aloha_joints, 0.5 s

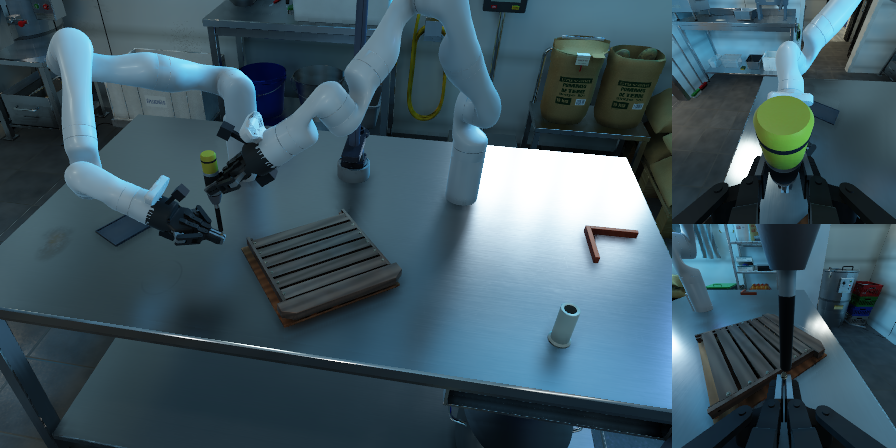R joints -50 68 -48 94 -24 57 125, 519 -240 133, 0 93 -38, 100 0 0, 1. L joints 33 37 -1 83 -68 44 -82, 520 -208 283, 6 -81 -58, -100 -8 0, 31. Camera 1415 218 914, -78 -15 -61, -19 98 0
[0.572, 0.650, -0.009, 1.446, -1.183, 0.760, -1.434, 0.37, -0.878, 1.185, -0.835, 1.642, -0.413, 0.992, 2.174, 0.01]

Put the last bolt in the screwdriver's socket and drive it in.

[0.564, 0.652, -0.020, 1.466, -1.200, 0.749, -1.405, 0.00, -0.878, 1.185, -0.835, 1.642, -0.412, 0.992, 2.174, 0.00]
